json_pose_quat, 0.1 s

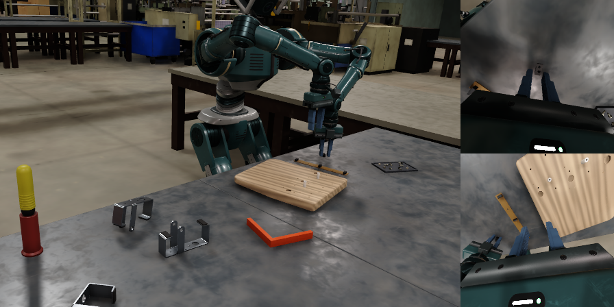R 455 -88 952, 0 0 -100, -3 -100 0, 36. L 366 137 778, 0 0 -100, 67 75 0, 20. Base. Camera 1322 -1359 1353, -67 66 -33, 69 72 5
{"right": {"position": [0.455, -0.088, 0.952], "rotation": [0.001, 1.000, -0.015, 0.002], "gripper": 0.036}, "left": {"position": [0.366, 0.137, 0.778], "rotation": [0.000, 0.356, 0.934, 0.000], "gripper": 0.020}, "base": [0.000, 0.000, 0.000]}

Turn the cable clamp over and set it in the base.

{"left": {"position": [0.366, 0.137, 0.774], "rotation": [0.001, 0.356, 0.934, 0.000]}}
